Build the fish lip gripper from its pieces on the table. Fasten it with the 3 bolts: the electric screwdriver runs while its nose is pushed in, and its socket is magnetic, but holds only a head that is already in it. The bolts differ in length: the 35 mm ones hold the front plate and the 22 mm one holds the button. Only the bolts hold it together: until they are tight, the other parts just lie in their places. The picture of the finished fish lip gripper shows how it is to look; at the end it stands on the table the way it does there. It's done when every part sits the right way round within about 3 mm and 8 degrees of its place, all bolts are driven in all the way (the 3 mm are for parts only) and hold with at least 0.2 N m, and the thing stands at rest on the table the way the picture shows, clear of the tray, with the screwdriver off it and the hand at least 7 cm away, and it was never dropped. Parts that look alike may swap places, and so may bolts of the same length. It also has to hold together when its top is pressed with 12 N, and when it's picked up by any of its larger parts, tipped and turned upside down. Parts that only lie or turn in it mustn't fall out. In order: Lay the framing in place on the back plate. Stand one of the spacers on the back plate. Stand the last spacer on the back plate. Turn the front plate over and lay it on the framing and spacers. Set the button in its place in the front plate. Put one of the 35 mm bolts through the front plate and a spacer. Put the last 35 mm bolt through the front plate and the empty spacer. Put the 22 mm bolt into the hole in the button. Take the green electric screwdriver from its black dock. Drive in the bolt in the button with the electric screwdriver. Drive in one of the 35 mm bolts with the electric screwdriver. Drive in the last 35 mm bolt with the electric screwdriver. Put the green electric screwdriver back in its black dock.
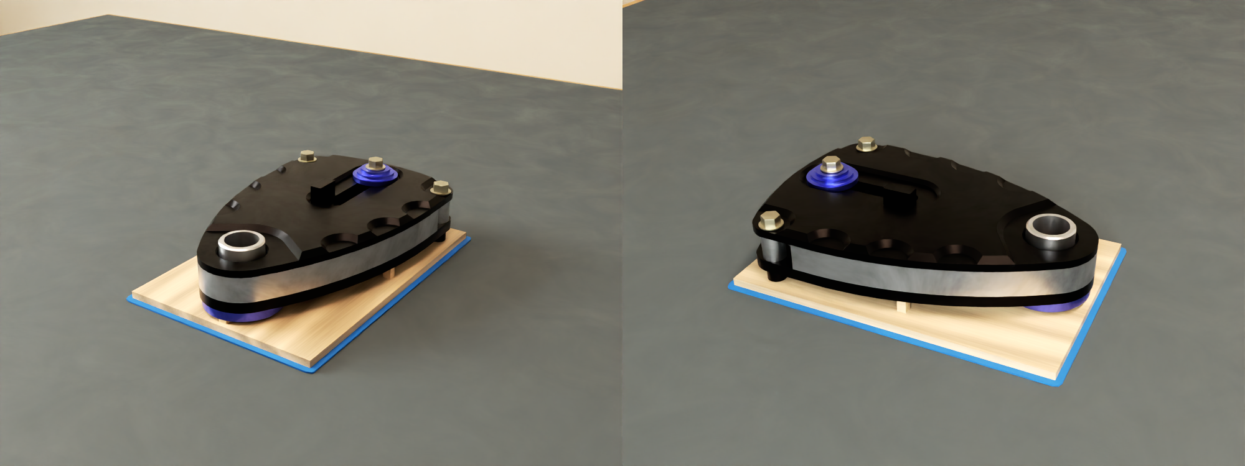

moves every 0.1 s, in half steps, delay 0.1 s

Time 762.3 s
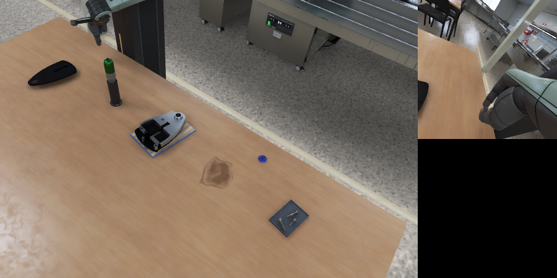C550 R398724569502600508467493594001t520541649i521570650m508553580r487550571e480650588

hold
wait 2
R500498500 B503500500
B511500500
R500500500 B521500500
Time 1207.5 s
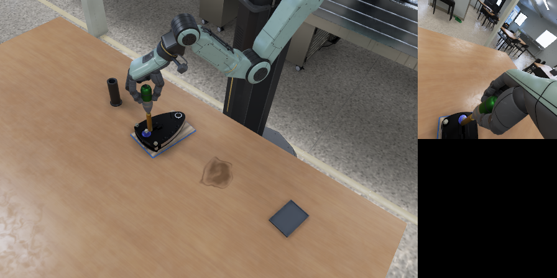C550 R465693451499600503400500492026t520533649i531577650m508578649r486552568e555687492

hold
hold
R501496501
R501492501
R500490500
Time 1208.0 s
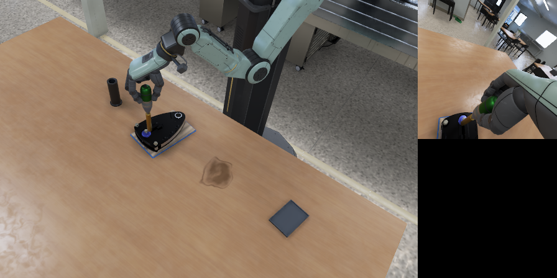C550 R465692451499600503400499492026t520533649i531577650m508578649r486552568e555687491

R493490499
R489492497
R486496497
R486498497t503534488
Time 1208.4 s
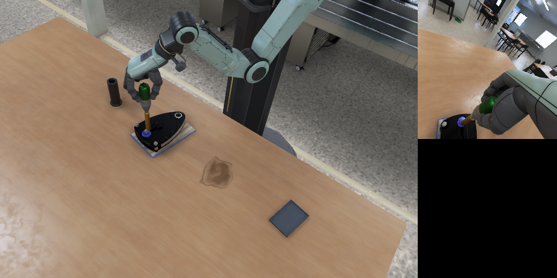C550 R463691450499600503400499492026t520533649i531577650m508578649r486552568e553685491

hold
R497496500
hold
hold
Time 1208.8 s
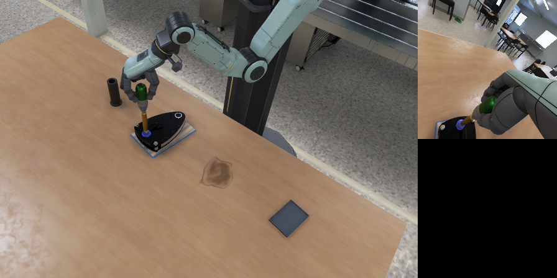C550 R461691450499600503400499492026t520533649i531577650m508578649r486552568e552685490

Rt503534488
hold
hold
hold
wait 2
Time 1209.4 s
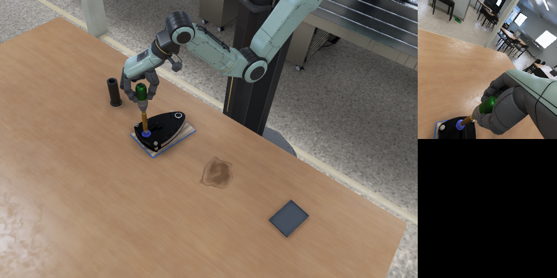C550 R461691450499600503400499492026t520533649i531577650m508578649r486552568e552685490

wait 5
Ri497481494
hold
Rt503534488
hold
hold
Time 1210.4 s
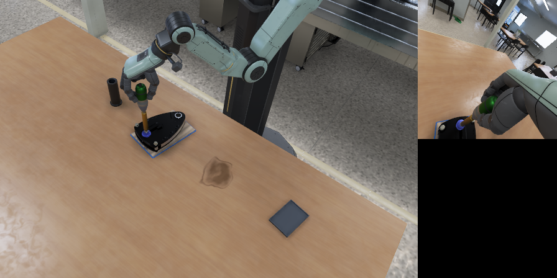C550 R461691450499600503400499492026t520533649i531577650m508578649r486552568e552685490

hold
Ri497481493
hold
hold
Ri496481493
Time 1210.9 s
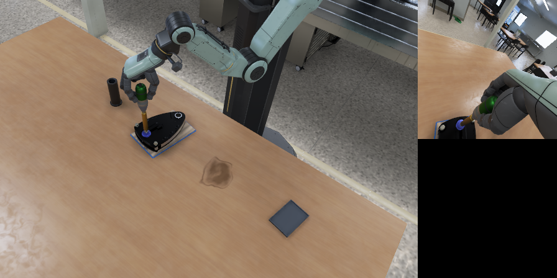C550 R461691450499600503400499492025t519533649i531576650m508578649r486552568e552685490

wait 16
Rt504534488
hold
hold
hold
hold
hold
hold
hold
hold
hold
hold
Rt505534488
hold
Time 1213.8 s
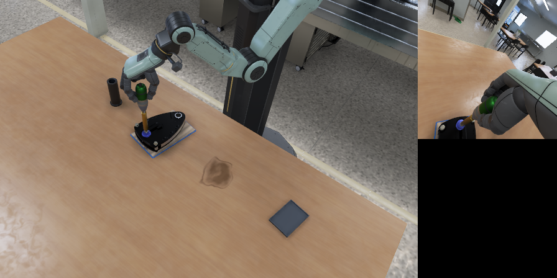C550 R461691450499600503400499492026t519533649i530577650m508578649r486552568e552685490

hold
hold
hold
Rt504534488
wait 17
Rt503534488
hold
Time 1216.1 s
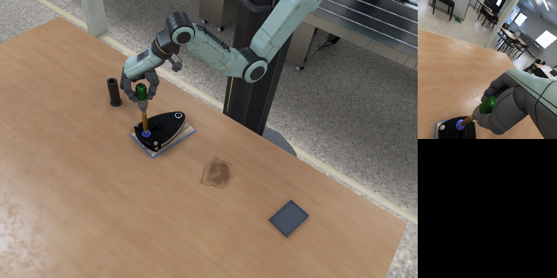C550 R461691450499600503400499492026t520533649i530577650m508578649r486552568e552685490

hold
Rt504534488
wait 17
Rt505534488
hold
hold
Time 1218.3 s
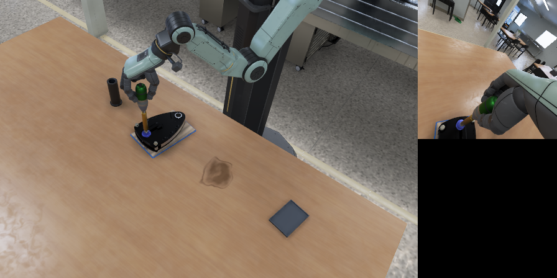C550 R461691450499600503400499492026t519533649i530577650m508578649r486552568e552685490

hold
Rt504534488
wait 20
Rt503534488
hold
hold
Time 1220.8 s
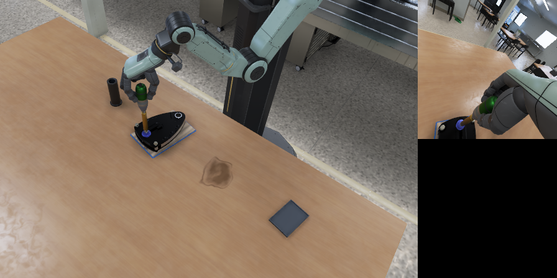C550 R461691450499600503400499492026t519533649i530577650m508578649r486552568e552685490

Rt504534488m499485493
hold
hold
hold
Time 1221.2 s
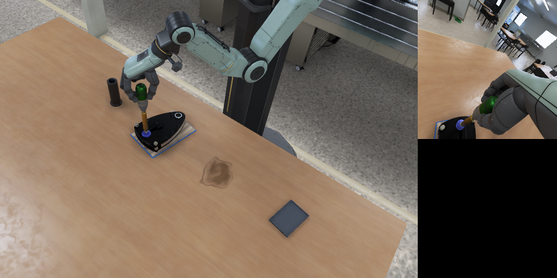C550 R461691450499600503400499492025t519533649i530577650m507578649r486552568e552685490

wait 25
R500502500
R500510500e500514500
R501516501
Rm500485494
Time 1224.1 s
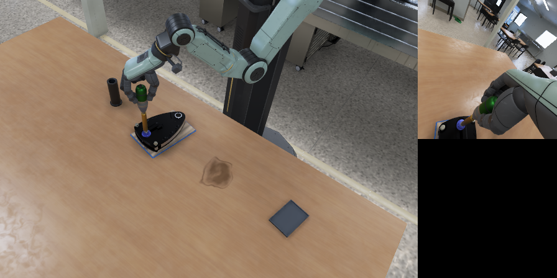C550 R461693450499600503400499492025t519533649i530577650m507577649r486552568e552687490

hold
hold
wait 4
R501510499
R501512499
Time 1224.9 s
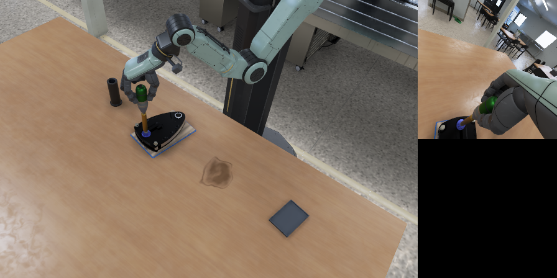C550 R461693450499600503400499492025t519533649i530577650m508578649r486552568e552687490

hold
hold
hold
hold
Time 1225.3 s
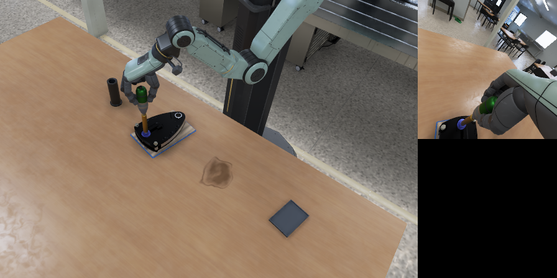C550 R461694450499600503400499492025t519533649i530577650m508578649r486552568e553687491

hold
hold
hold
R501504501
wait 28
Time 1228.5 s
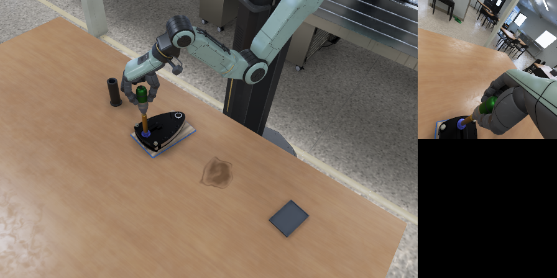C550 R461694450499600503400499492025t519533649i530577650m508578649r486552568e553687491

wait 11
R500506500
hold
R500508500
hold
hold
R501508501
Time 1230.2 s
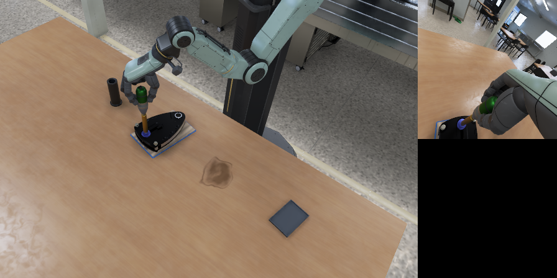C550 R461694450499600503400499492025t519533649i530577650m508578649r486552568e553687491

hold
hold
R500508500
hold
